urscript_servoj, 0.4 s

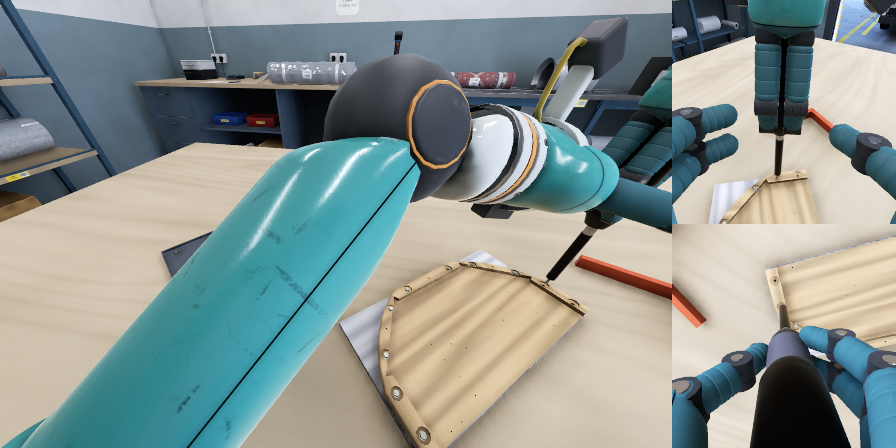R joints 89 66 -85 99 95 -76 -69, 473 -246 168, 0 0 -100, -49 87 0, 19, tips 0 -17 145, 12 19 146, -12 18 145. L joints 24 -8 -29 108 29 -53 67, 433 -182 205, 48 -84 -25, -87 -50 0, 62, tips 0 40 139, 12 -39 140, -12 -39 140. Torso joints 485. Base. Head 12 36. Camera 194 18 297, 79 16 -59, 20 -98 0
servoj([1.5484, 1.1534, -1.4794, 1.7292, 1.6596, -1.3346, -1.2009]) # right
rq_move(217) # right
set_thumb([0.000, -0.017, 0.145]) # right
set_index([0.012, 0.019, 0.146]) # right
set_middle([-0.012, 0.018, 0.145]) # right
servoj([0.4160, -0.1335, -0.5087, 1.8763, 0.5070, -0.9266, 1.1702]) # left
rq_move(130) # left
set_thumb([0.000, 0.040, 0.139]) # left
set_index([0.012, -0.039, 0.140]) # left
set_middle([-0.012, -0.039, 0.140]) # left
set_torso([0.485])
set_base([0.000, 0.000, 0.0000])
set_head([0.2052, 0.6290])

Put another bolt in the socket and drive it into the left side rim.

servoj([1.5401, 1.1466, -1.4809, 1.7175, 1.6545, -1.3286, -1.2074]) # right
rq_move(247) # right
set_thumb([0.000, 0.011, 0.129]) # right
set_index([0.012, -0.009, 0.133]) # right
set_middle([-0.012, -0.002, 0.137]) # right
set_base([0.000, 0.000, 0.0001])
set_head([0.2039, 0.6290])
